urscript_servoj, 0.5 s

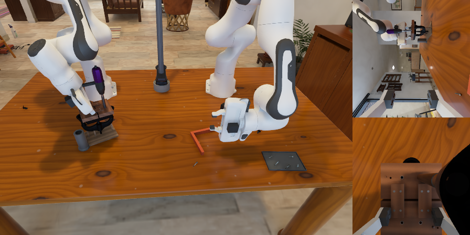R joints 34 -14 -31 160 18 41 -127, 405 -298 167, -15 31 -94, 90 44 0, 64. L joints -3 29 -3 132 85 94 -71, 512 200 151, 0 -100 0, 0 0 -100, 52. Camera 1118 3 669, -78 6 -63, 7 100 1
servoj([0.5860, -0.2385, -0.5430, 2.7840, 0.3086, 0.7224, -2.2133]) # right
rq_move(50) # right
servoj([-0.0504, 0.5049, -0.0605, 2.3082, 1.4847, 1.6343, -1.2432]) # left
rq_move(90) # left

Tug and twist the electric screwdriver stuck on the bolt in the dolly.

rq_move(81) # right
